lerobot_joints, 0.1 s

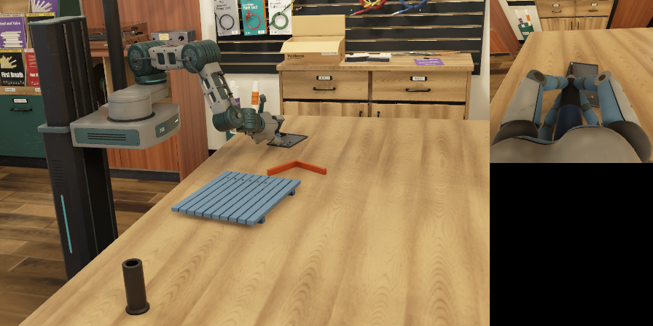R joints -89 115 77 83 -73 25 56, 455 307 818, 9 91 -39, 68 -35 -65, 24, tips 0 -21 155, 20 0 155, 0 22 155, -21 0 155. Torso joints 597. Base. Camera 994 -1666 1400, -30 90 -32, 95 30 -5
{"j1.pos": -89.1, "j2.pos": 114.8, "j3.pos": 77.5, "j4.pos": 83.2, "j5.pos": -72.9, "j6.pos": 25.3, "j7.pos": 56.4, "grip.pos": 15, "thumb_x.pos": 0.0, "thumb_y.pos": -21.5, "thumb_z.pos": 154.7, "index_x.pos": 19.5, "index_y.pos": 0.0, "index_z.pos": 155.1, "middle_x.pos": 0.0, "middle_y.pos": 21.6, "middle_z.pos": 155.4, "ring_x.pos": -21.0, "ring_y.pos": 0.0, "ring_z.pos": 155.4, "t1.pos": 597.0, "forward.pos": 0.0, "left.pos": 0.0, "turn_left.pos": 0.0}

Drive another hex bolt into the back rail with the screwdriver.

{"j1.pos": -90.1, "j2.pos": 115.2, "j3.pos": 76.9, "j4.pos": 84.0, "j5.pos": -72.4, "j6.pos": 24.8, "j7.pos": 56.2, "grip.pos": 6, "thumb_x.pos": -1.0, "thumb_y.pos": -1.6, "thumb_z.pos": 144.4, "index_x.pos": -6.4, "index_y.pos": -1.0, "index_z.pos": 139.2, "middle_x.pos": -7.0, "middle_y.pos": -11.4, "middle_z.pos": 133.9, "ring_x.pos": 13.0, "ring_y.pos": -1.0, "ring_z.pos": 132.4, "t1.pos": 597.1, "forward.pos": -0.1, "left.pos": 0.0, "turn_left.pos": 0.0}
